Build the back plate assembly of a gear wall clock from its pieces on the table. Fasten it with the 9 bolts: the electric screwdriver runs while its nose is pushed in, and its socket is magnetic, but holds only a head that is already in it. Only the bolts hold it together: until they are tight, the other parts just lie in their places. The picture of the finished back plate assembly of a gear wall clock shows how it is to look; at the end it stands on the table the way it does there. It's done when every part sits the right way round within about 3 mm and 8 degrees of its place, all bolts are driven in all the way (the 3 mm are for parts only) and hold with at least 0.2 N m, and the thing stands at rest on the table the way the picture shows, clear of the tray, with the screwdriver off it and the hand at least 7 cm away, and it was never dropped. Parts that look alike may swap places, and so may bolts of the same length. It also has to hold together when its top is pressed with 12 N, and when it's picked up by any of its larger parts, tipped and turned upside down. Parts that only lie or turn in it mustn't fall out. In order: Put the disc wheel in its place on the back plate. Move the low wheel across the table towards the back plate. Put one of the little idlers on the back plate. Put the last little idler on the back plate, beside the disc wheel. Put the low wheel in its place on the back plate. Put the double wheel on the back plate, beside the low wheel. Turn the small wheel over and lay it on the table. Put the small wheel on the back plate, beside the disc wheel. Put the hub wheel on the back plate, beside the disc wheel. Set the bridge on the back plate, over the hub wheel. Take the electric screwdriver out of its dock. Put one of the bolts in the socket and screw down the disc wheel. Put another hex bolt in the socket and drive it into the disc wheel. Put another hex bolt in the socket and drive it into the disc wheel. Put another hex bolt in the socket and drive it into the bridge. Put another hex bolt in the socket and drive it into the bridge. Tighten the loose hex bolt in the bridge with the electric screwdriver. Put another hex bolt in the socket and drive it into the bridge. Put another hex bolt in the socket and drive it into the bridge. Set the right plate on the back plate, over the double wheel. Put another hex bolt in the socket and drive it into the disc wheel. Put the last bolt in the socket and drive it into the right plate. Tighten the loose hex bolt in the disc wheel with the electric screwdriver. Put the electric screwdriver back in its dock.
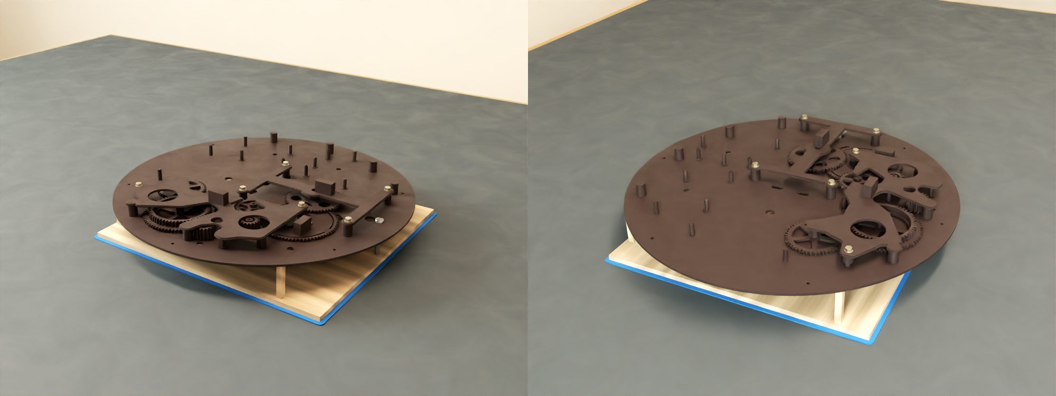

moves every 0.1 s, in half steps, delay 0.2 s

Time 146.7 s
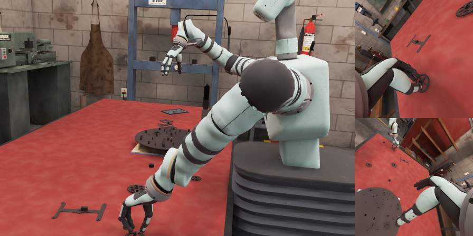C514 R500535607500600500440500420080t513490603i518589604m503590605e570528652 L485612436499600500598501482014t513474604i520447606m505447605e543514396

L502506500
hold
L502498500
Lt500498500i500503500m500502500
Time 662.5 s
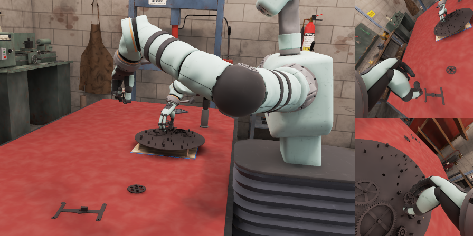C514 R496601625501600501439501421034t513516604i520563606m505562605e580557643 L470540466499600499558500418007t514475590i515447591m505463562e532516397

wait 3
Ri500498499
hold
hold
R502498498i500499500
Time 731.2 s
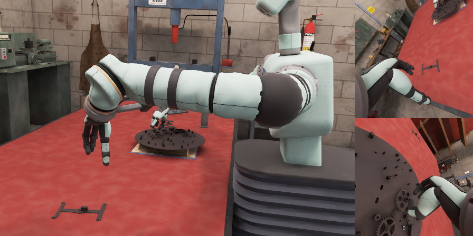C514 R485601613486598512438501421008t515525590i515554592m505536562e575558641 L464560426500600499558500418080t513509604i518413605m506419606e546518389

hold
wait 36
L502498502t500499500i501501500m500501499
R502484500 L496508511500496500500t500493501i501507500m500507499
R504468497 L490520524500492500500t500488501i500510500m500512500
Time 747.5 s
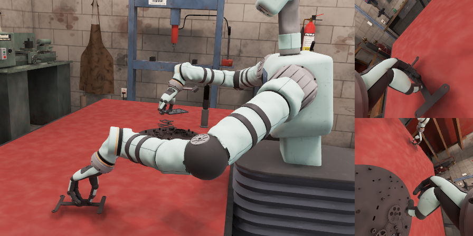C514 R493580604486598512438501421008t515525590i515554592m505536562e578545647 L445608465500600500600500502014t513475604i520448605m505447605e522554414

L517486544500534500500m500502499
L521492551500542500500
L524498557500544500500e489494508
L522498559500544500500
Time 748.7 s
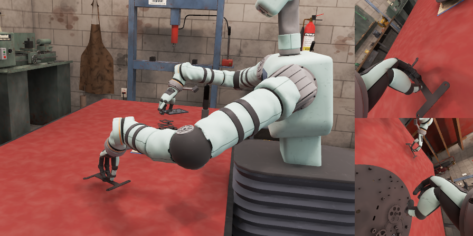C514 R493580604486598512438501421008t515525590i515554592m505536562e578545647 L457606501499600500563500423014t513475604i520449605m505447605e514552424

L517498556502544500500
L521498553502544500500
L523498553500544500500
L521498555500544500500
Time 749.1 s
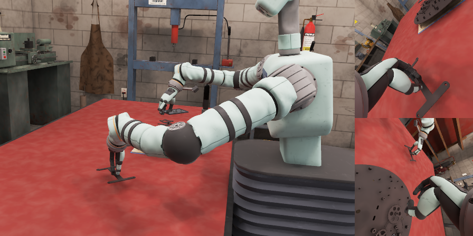C514 R493580604486598512438501421008t515525590i515554592m505536562e578545647 L460606513499600500534500406014t513475604i520449605m505447605e510553433

L520496558500544500500
L519500556500542500500
L519508552500540500500
L514520536500536500500
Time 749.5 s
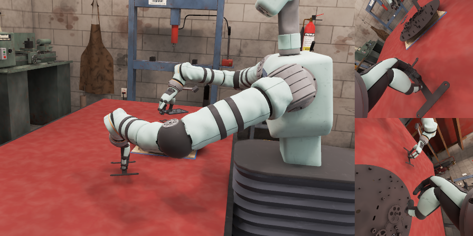C514 R493580604486598512438501421008t515525590i515554592m505536562e578545647 L464607526500600500501500400014t513475604i520449605m505447605e507555446

L510528521500526502500
L507526507500514502500
L504520499
L502510498
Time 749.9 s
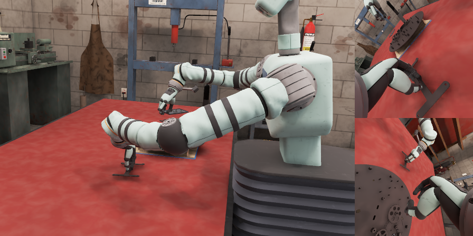C514 R493580604486598512438501421008t515525590i515554592m505536562e578545647 L466613532500600500480500402014t513475604i520449605m505447605e507557456

hold
hold
hold
L502498498
hold
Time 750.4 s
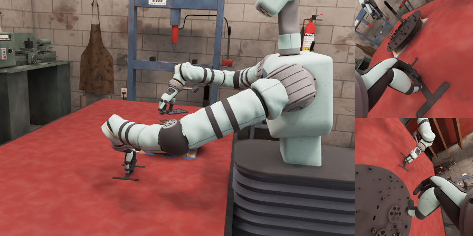C514 R493580604486598512438501421008t515525590i515554592m505536562e578545647 L466614532499600500480500402015t513475604i520448605m505447605e507558456

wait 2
Lt500499500
Lt500501500i500499500m500499500
Lt500502500
Lt500503500i500497500m500498500
Lt500503500i500497500m500497500
Lt500505500i500495500m500494500
Lt500506500m500494500
Lt500506500i500497500m500494500
hold
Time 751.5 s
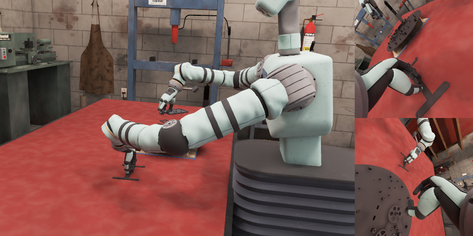C514 R493580604486598512438501421008t515525590i515554592m505536562e578545647 L466614532499600500480499402024t513479604i520443605m505442605e507558456

Li500498500
L502494498
L504490497t500496500i500500501m500501500
L504484499t501489498i500504500m500504499
L504480497t501482496i499508499m500508498
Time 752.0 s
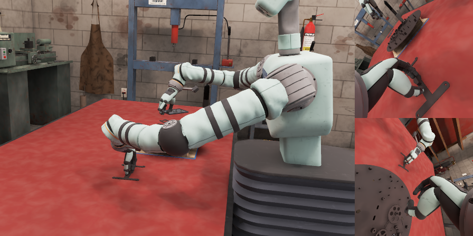C514 R493580604486598512438501421008t515525590i515554592m505536562e578545647 L466614532499600500480500402030t513483604i520441605m505438605e507558456

L502474498t500502501i500499500m500501501
L502472498
L502480498t499510502m500497501
hold
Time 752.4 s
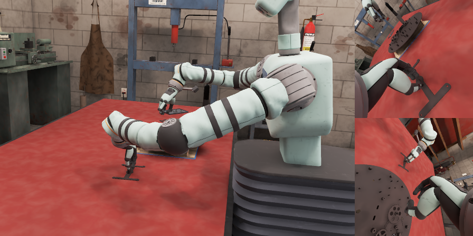C514 R493580604486598512438501421008t515525590i515554592m505536562e578545647 L467610532499600500480500402017t513474603i520444605m505443605e506556455

hold
hold
hold
hold
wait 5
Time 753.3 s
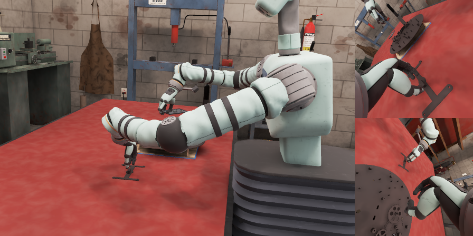C514 R493580604486598512438501421008t515525590i515554592m505536562e578545647 L467608532499600500480500402027t513481604i520441605m505441605e506556454

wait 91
Rt500499501i500502502m500500501
Rt500492508i499510509m499500511
Rt500482514i500523514m499513531
Rt500474513i504529510m499540540
Rt499474505i503522502m500550530
Rt498483500i505511499m501540512
Rt498490498i503504499m501521501
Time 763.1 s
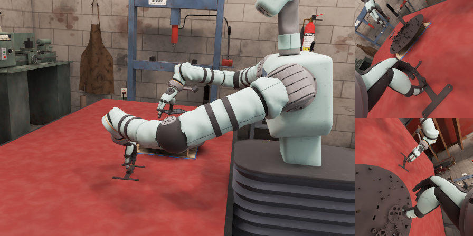C514 R493580604486598512438501421055t515503605i516582606m504559600e578545647 L467608532499600500480500402027t513481604i520441605m505441605e506556454

hold
hold
hold
hold
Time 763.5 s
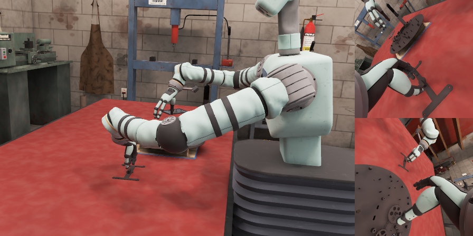C514 R493580604486598512438501421080t512489603i520589604m505589605e578545647 L467608532499600500480500402027t513481604i520441605m505441605e506556454

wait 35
L502492498
L501476496500498500500
L503458493500494500500
L501442484502490500500
R501498494t500508501i500497501m500497500 L501434469502484500500
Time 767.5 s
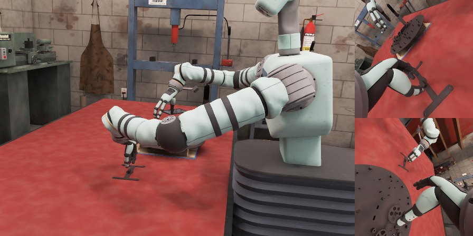C514 R493580604486598512438501421080t512489603i520589604m505589605e578545647 L467605532499600500482499402027t513481604i520441605m505441605e505554452

R494500479500498500500t500513501i500491501m500491500 L503442443500480500500
R489504459500496500500t500515501i500489501m500488500 L505458420500476500500
R480508442500492498500t500513500i500489500m500488500 L503474410502476498500e520476414
R472512432499486496500t500513500i500490500m500488500 L503484406500476498500
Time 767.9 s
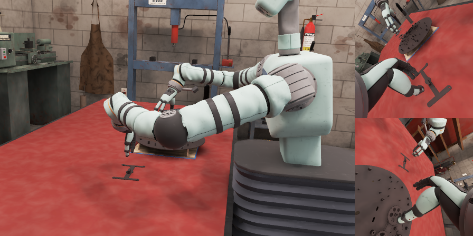C514 R492581601486598512439501421072t513499604i519582606m505584605e575547646 L467593523498600500495500400027t513481604i520441605m505441605e506548437

R467512422497482496500t500514500i500489500m500488500 L502486400500476498500
R466510414497482496500t500508500i500489500m500488500 L503482398500476498500
R465510411497482494500t500505500i501489500m500489500 L504480400500476500500
R465512409497480494500t500503500i500495500m500495500e427526437 L504480400500476500500
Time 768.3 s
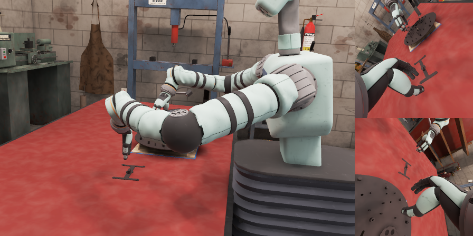C514 R486584585488599509448502414042t513514605i519569606m505569605e560552638 L467589502499600500514500401027t513481604i520441605m505441605e514542418

R465512409497480496500t500503500i500495500m500496500 L503480398500476498500
R465512409497482496500i500497499m500498499 L503480398500476498500
R467512408497482496500t501511497i499492498m500493498 L504482400500476498500
R469514410497480496500t502520494i499489497m500489496 L503484406500476500500
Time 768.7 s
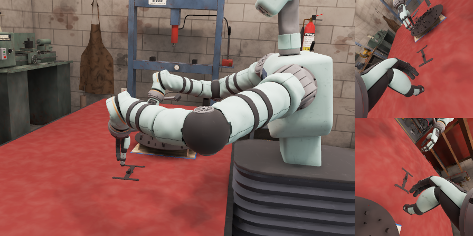C514 R477587565492600506462502408029t513518605i520561606m505560605e545556623 L468585479499600500532501405027t513481604i520441605m505441605e526535403

R471514412495482497500t502517495i499491498m500491497 L505484418500478500500
R476516415495482497500t499492502i501505501m500505502 L504484428500482500500
R480520426497484496500 L504486439500484500500
R484526440497486496500i501508502 L501488445498486498500
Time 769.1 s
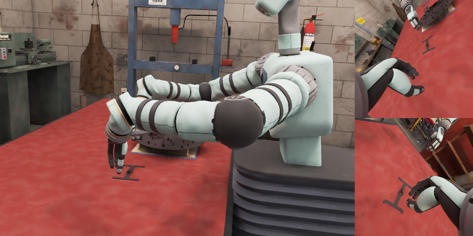C514 R470591544496600503476502403003t514535600i519550603m505551602e533557606 L468582459499600501548501412027t513481604i520441605m505441605e537527394

R489538459498488498500 L499488456498488498500
R494546479498490498500 L501488467500490500500
R499544492498492498500 L501492484
R502538500498494500500
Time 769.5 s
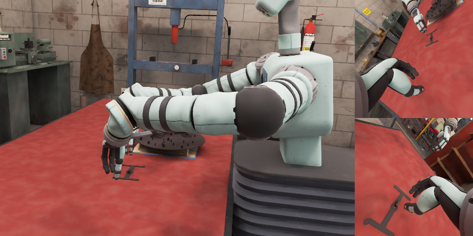C514 R467599532499600501487501401026t512520604i520559605m505559605e529558593 L468580448499600500557500418027t513481604i520441605m505441605e542523391

R503532504 L502496502
R503522506
R505508503500500500500
hold
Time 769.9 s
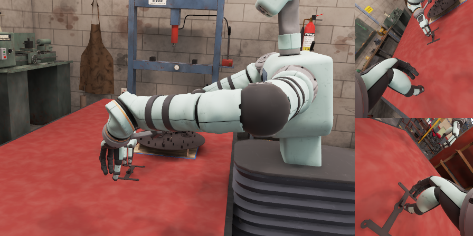C514 R466608532499600500491500400027t512520604i520559605m505559605e530561591 L468580446499600500558501419027t513481604i520441605m505441605e542522391

R502498502
hold
R502496502
hold
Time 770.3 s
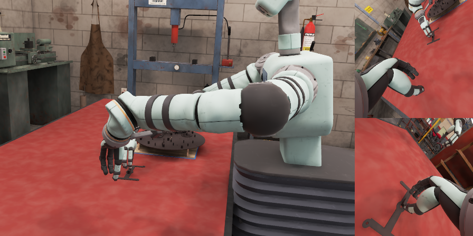C514 R467609532500600500491500400027t512520604i520559605m505559605e530561590 L468580446499600500558501419027t513481604i520441605m505441605e542522391

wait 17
R502500502
R501508504
R501514504
R500516502
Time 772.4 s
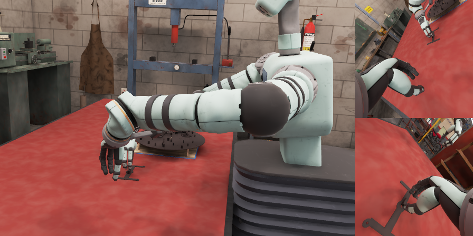C514 R466610532500600500491500400027t512520604i520559605m505559605e530561590 L468580446499600500558501419027t513481604i520441605m505441605e542522391

R502516502
R504512499
R504508499
R502502502
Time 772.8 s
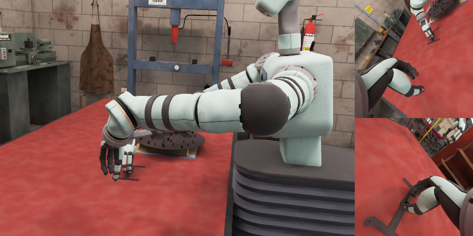C514 R466614532500600500491500400027t512520604i520559605m505559605e530563588 L468580446499600500558501419027t513481604i520441605m505441605e542522391

hold
Rt500504500i500496500m500496500
Ri500495500m500495500
Rt500504500i500495500
Rt500504500i500501500m500496500
